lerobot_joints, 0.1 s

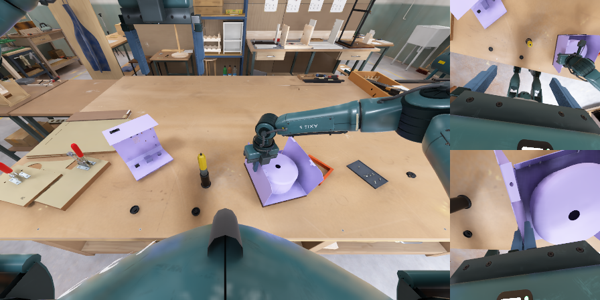R joints 95 28 -118 93 -87 63 49, 474 -125 148, 1 1 -100, 25 -97 -1, 1. L joints 113 24 -77 79 -72 116 -118, 461 112 521, 0 0 -100, 0 -100 0, 110. Torso joints 460. Base. Head 0 46. Camera 111 -1 629, 69 0 -72, 0 -100 0
{"right_j1.pos": 94.7, "right_j2.pos": 27.8, "right_j3.pos": -118.4, "right_j4.pos": 92.9, "right_j5.pos": -87.2, "right_j6.pos": 62.7, "right_j7.pos": 49.3, "right_grip.pos": 1, "left_j1.pos": 113.3, "left_j2.pos": 24.3, "left_j3.pos": -76.7, "left_j4.pos": 79.0, "left_j5.pos": -71.7, "left_j6.pos": 115.6, "left_j7.pos": -118.5, "left_grip.pos": 100, "t1.pos": 460.2, "forward.pos": 0.0, "left.pos": 0.0, "turn_left.pos": 0.0, "pan.pos": 0.1, "tilt.pos": 46.0}

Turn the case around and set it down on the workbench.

{"right_j1.pos": 95.0, "right_j2.pos": 25.8, "right_j3.pos": -118.7, "right_j4.pos": 90.5, "right_j5.pos": -87.5, "right_j6.pos": 64.2, "right_j7.pos": 57.8, "right_grip.pos": 0, "left_j1.pos": 113.1, "left_j2.pos": 24.7, "left_j3.pos": -76.6, "left_j4.pos": 79.9, "left_j5.pos": -71.7, "left_j6.pos": 115.3, "left_j7.pos": -118.1, "left_grip.pos": 100, "t1.pos": 463.6, "forward.pos": 0.0, "left.pos": 0.0, "turn_left.pos": 0.0, "pan.pos": 0.1, "tilt.pos": 45.9}
